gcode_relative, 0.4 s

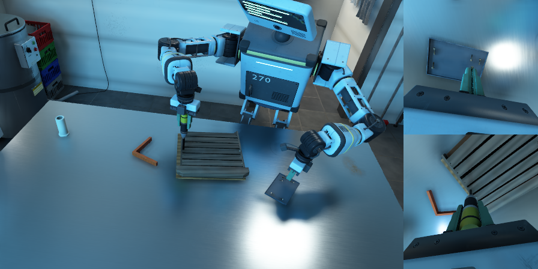R 565 -272 181, 0 0 -100, 0 100 0, 32. L 534 202 47, -3 -16 -99, -97 24 -1, 2. Base. Camera 1493 109 937, -74 -24 -63, -36 93 7

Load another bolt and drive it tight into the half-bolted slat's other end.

T1 G91 G1 X0.0 Y0.0 Z-1.4 A0.0 B0.0 C0.0 S14.6
T2 G91 G1 X-36.9 Y-82.8 Z28.8 A-33.6 B7.2 C-1.5 S2.7
